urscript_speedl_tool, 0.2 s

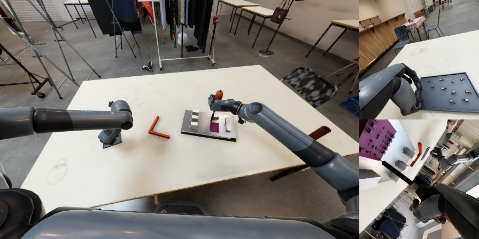R 174 426 508, -22 10 97, -97 7 -23, 0, tips 38 56 106, 24 36 71, 6 35 70, -12 31 66. L -358 562 326, -14 97 19, 66 -5 75, 0, tips 17 -39 107, 24 -50 109, 6 -44 65, -13 -42 58. Base. Camera 601, 0 77 64, 100 0 0

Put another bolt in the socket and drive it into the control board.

speedl(in_tool([0.011, 0.001, 0.004, 0.00, 0.00, 0.00]), a=5) # right
rq_move(255) # right
set_thumb([0.000, 0.000, 0.000]) # right
set_index([0.000, 0.000, 0.000]) # right
set_middle([0.000, 0.000, 0.000]) # right
set_ring([0.000, 0.000, 0.000]) # right
speedl(in_tool([0.000, 0.000, 0.000, 0.00, 0.00, 0.00]), a=5) # left
rq_move(255) # left
set_thumb([0.000, 0.000, 0.000]) # left
set_index([0.000, 0.000, 0.000]) # left
set_middle([0.000, 0.000, 0.000]) # left
set_ring([0.000, 0.000, 0.000]) # left
set_base([0.000, 0.000, 0.00])
